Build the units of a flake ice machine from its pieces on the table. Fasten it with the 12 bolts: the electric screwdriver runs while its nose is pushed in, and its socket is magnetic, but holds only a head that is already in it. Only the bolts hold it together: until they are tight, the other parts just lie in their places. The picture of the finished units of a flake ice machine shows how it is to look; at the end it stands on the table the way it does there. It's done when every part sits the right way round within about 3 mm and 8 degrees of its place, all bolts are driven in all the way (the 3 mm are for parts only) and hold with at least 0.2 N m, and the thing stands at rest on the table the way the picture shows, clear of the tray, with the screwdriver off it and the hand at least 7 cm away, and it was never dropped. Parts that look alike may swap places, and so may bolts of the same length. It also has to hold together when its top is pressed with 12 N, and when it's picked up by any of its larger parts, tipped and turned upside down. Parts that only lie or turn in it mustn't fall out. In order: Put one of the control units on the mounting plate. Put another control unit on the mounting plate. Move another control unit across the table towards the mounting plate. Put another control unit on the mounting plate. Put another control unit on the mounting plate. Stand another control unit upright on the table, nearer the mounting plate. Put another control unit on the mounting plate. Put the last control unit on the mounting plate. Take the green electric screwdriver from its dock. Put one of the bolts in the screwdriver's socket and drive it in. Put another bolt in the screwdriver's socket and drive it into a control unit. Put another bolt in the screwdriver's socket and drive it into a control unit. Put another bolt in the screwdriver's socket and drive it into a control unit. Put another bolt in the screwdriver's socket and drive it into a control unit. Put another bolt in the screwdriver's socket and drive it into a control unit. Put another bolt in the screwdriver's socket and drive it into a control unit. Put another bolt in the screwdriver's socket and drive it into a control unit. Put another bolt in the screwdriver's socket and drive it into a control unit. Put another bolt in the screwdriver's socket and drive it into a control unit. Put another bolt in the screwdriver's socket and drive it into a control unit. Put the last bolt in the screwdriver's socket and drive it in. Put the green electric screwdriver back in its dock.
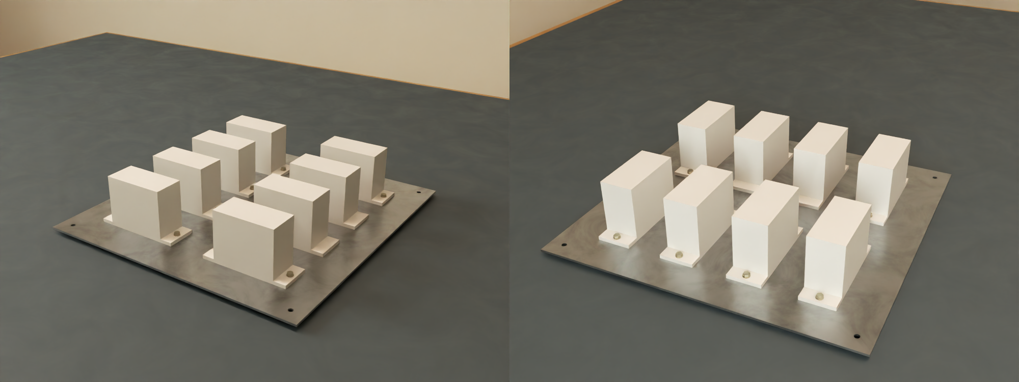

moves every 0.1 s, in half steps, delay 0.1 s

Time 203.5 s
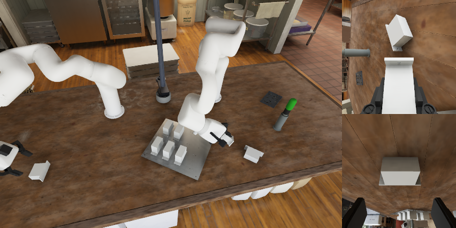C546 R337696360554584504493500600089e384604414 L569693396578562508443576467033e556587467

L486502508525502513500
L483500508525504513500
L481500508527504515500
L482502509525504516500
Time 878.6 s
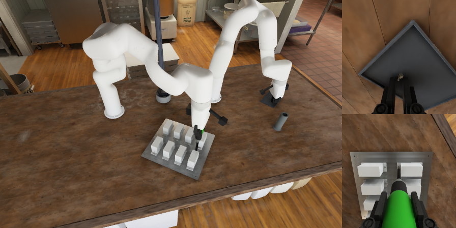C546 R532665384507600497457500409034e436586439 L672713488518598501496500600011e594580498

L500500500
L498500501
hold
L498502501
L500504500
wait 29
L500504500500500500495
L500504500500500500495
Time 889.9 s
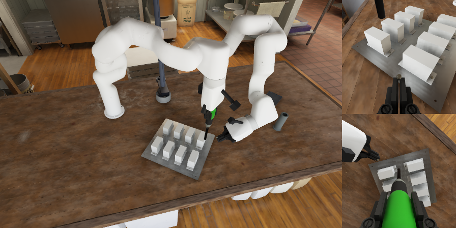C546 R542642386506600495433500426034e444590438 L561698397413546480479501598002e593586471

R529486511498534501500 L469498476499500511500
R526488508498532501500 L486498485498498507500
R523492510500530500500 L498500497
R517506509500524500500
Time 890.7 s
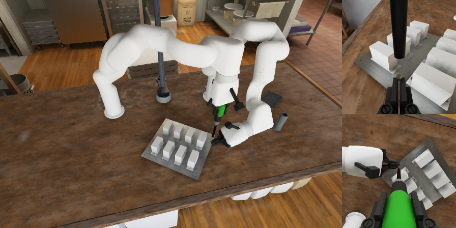C546 R551643391502600493409499458034e454597438 L554698391409536479478500598002e596590466

R499504498
hold
hold
hold
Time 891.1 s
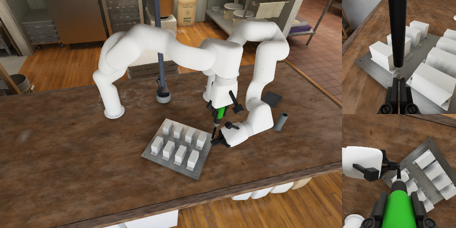C546 R551645390502600492409499458034e453596438 L554698391409537479478500598002e596590466

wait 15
R500496500
R500492500500506500500 L500498500502500493500
R500490500500512500500 L502498499503500488500
R497494500500516500500 L502498499503502485500
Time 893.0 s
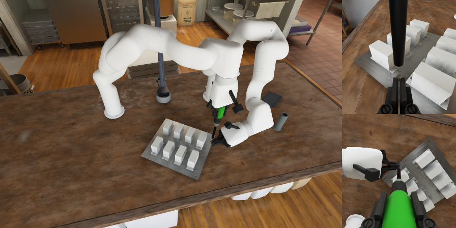C546 R551644390502600492408499461034e453596438 L554698391410539480478500598002e595590467

R496498498500522500500 L501500502503500485500
R499500498500524500500 L500498500503500485500
R500498500499524498500 L500496500503500485500
R500500500500522500500 L502496499503500490500
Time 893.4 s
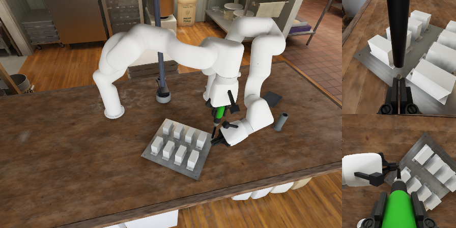C546 R551644390501600492403499476034e454597438 L554697391415550481478500598002e591587470

R499498498500518500500
R497500500500514500500
R498500501500512500500 L500500500
hold
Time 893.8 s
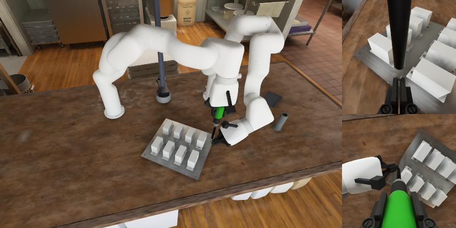C546 R550644390500600492401499489034e455597439 L554697391417552482478500598002e589585471

hold
hold
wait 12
R500500500
R502506499
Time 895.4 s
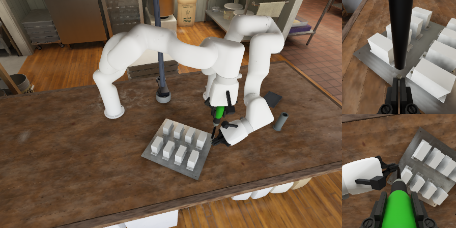C546 R550644390500600492400499491034e455597439 L554697391417552481478500598002e589586471

R503512500
R503518500
R500520500
R500516500
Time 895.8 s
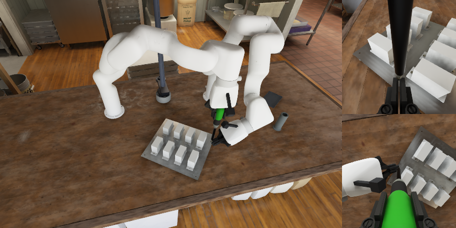C546 R551648390500600492400499491034e455597439 L554697391417552481478500598002e589586471

R500510500
R500506500
R500506500
R500504497
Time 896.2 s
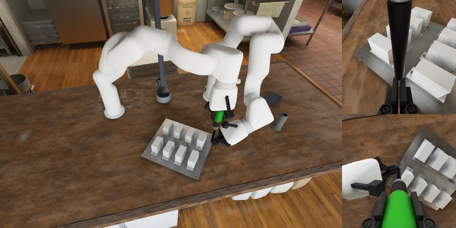C546 R551650390500600492400499491034e454597439 L554697391417552481478500598002e589586471

hold
R503500500
R504498505499500498500
R501498504
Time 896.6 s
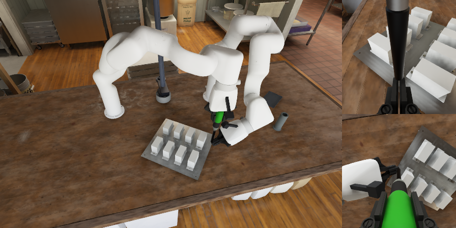C546 R551651390500600492400499491034e454597439 L555697391417552481478500598002e589585471

R495498504
R496498498
R499498496503498500500
R502500499501488502500
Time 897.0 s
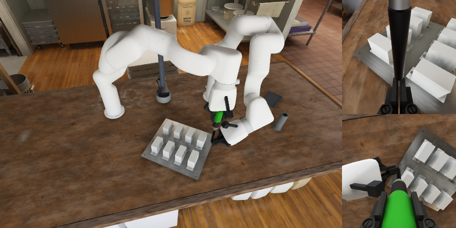C546 R551651390500600492400500490034e453596439 L554697391417552481478500598002e589586471

R503500500500484500500
R503500500499504498500
R502500499499524498500
R501500502500520500500
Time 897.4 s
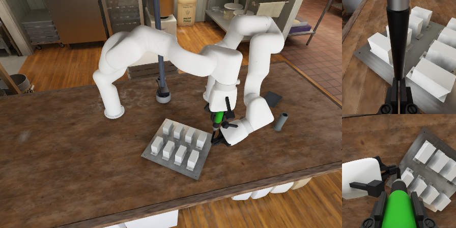C546 R551651390500600492401500490034e454596439 L555697391417552481478500598002e589586471

R500500500500508500500
R500500500 L500498500
hold
hold
hold
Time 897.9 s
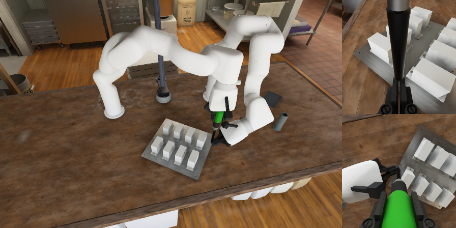C546 R551651390499600492400499496034e455597439 L555697391417552482478500598002e589585471

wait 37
L500500500500500500514
L500500500500500500503
L504498502500500500540
L524498504500500500540
R500490497 L547494509498500501540
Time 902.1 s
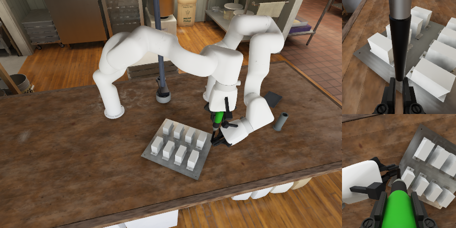C546 R551652390499600492400499496034e454597439 L555697391417553482479500598013e589585471

R499470496499498498500 L563474512499500506538
R494456492500494500500 L568450516499500511500
R486460485500484500500 L568432516496500518500
R479474476500474500500 L561422516495500526500
